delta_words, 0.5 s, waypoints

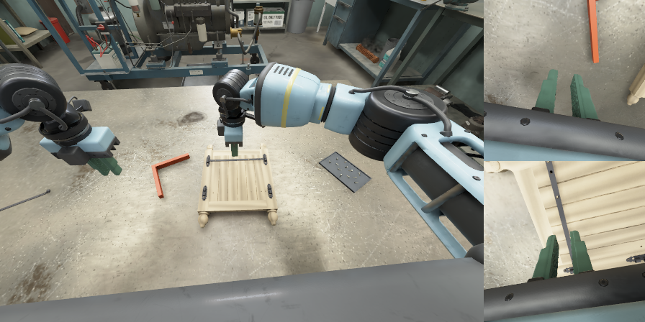R -23 422 377, 0 100 0, 3 0 -100, 18. L -331 356 251, 0 100 -1, 100 0 3, 20. Base. Head -5 52. Camera 1266, 0 79 62, 100 0 0

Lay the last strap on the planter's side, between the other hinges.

R left 1 L left 1 B499525500
